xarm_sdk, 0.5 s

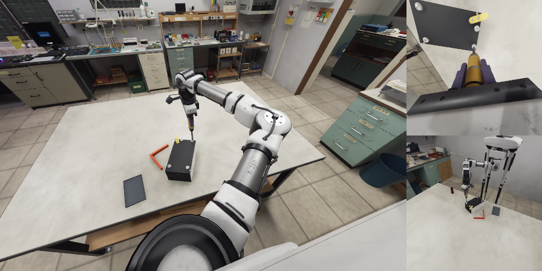R 781 -122 250, 0 -2 -100, 100 0 0, 30. Base. Head -17 47. Camera 245 -24 717, 66 -20 -73, -29 -96 0
arm.set_servo_cartesian([781.1, -121.6, 249.8, 180.0, 1.4, 90.0])
arm.set_gripper_position(231)
base.move(0.0, 0.0, 0.0)
head.move(-17.1, 46.6)

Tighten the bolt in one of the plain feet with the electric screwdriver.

arm.set_servo_cartesian([782.0, -119.8, 243.7, 179.8, 0.6, 90.1])
arm.set_gripper_position(5)
base.move(0.0, 0.1, 0.0)
head.move(-17.0, 46.6)
